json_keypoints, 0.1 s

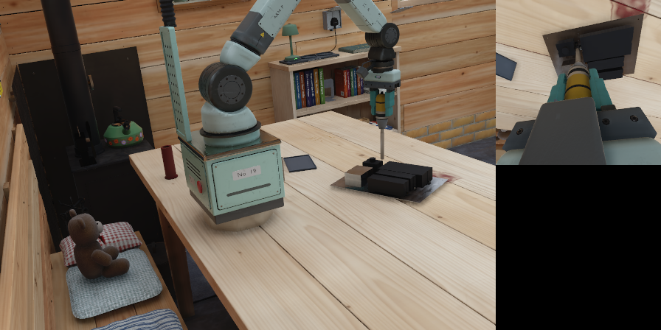R 489 -7 215, -2 2 -100, 44 -90 -3, 35. Camera -417 -1296 622, 32 89 -33, 92 -37 -11
{"arm": {"points": [492.2, -9.2, 334.7, 477.3, 17.8, 215.5, 501.5, -32.1, 214.1]}}

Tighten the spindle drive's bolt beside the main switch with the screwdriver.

{"arm": {"points": [480.2, 5.2, 339.7, 477.0, 8.5, 219.3, 485.8, -9.5, 220.3]}}
